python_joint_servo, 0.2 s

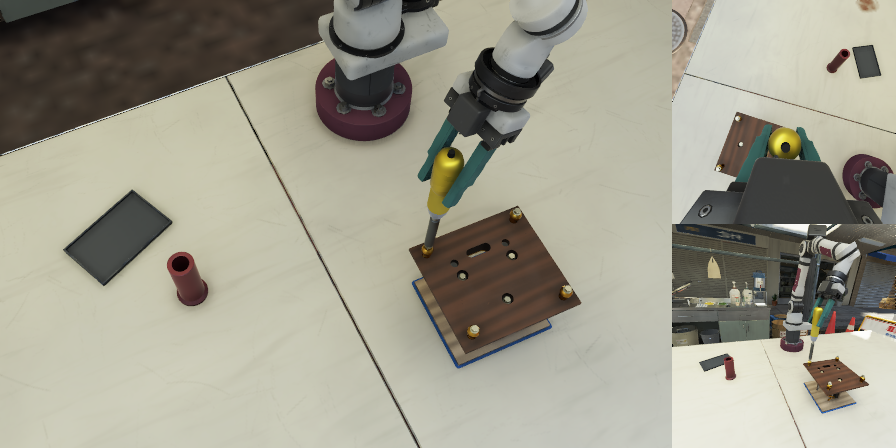R joints -1 7 102 -48 81 66, 361 -88 297, 7 -39 -92, -98 -19 0, 34. Camera 719 -395 1005, -45 21 -87, 43 90 0
arm.servo_j([-0.021, 0.130, 1.777, -0.844, 1.418, 1.151])
arm.gripper.move(0.034)

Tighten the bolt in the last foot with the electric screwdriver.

arm.servo_j([-0.021, 0.133, 1.787, -0.840, 1.403, 1.163])
arm.gripper.move(0.000)
